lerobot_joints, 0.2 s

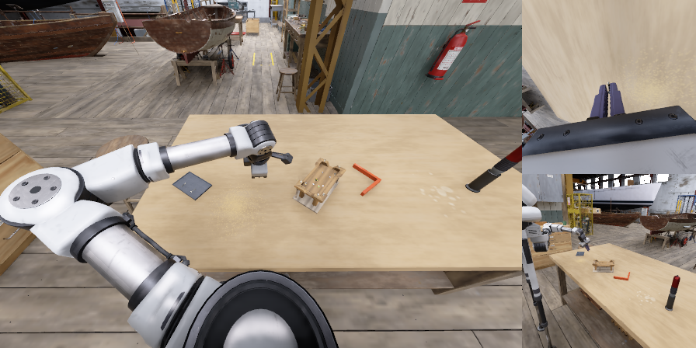R joints -67 103 83 130 100 78 19, 697 11 147, 44 4 -90, -89 -7 -44, 6. Torso joints 553. Base. Head 0 46. Camera 250 0 585, 69 0 -72, 0 -100 0
{"j1.pos": -67.4, "j2.pos": 103.1, "j3.pos": 83.1, "j4.pos": 130.5, "j5.pos": 100.5, "j6.pos": 77.6, "j7.pos": 18.8, "grip.pos": 6, "t1.pos": 552.6, "forward.pos": 0.0, "left.pos": 0.0, "turn_left.pos": 0.0, "pan.pos": -0.1, "tilt.pos": 46.1}

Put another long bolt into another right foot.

{"j1.pos": -58.5, "j2.pos": 107.5, "j3.pos": 84.6, "j4.pos": 129.2, "j5.pos": 97.9, "j6.pos": 82.5, "j7.pos": 18.7, "grip.pos": 0, "t1.pos": 552.6, "forward.pos": 0.0, "left.pos": 0.0, "turn_left.pos": 0.0, "pan.pos": -0.1, "tilt.pos": 46.1}
